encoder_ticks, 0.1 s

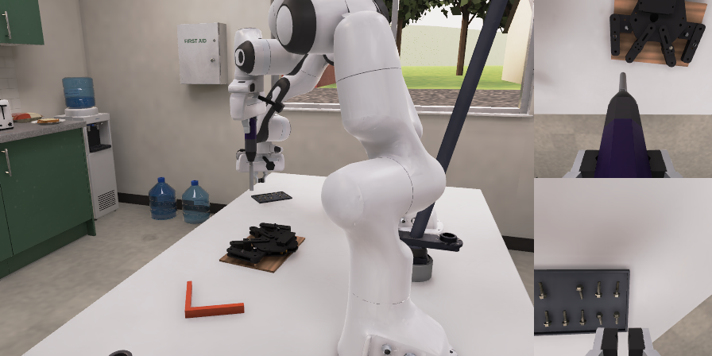R joints 5 24 -14 126 23 35 18, 597 -437 92, -2 13 -99, 71 70 8, 8. L joints 35 16 13 95 -4 70 49, 501 -103 355, 0 0 -100, 0 100 0, 34. Camera 18 1080 545, 33 -91 -26, -94 -34 -1
2106,2318,1890,3483,2306,2449,2258,8,2444,2226,2199,3128,2004,2845,2607,34

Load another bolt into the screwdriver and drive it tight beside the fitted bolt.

2103,2364,1862,3450,2250,2410,2228,9,2448,2239,2200,3106,2001,2851,2611,24
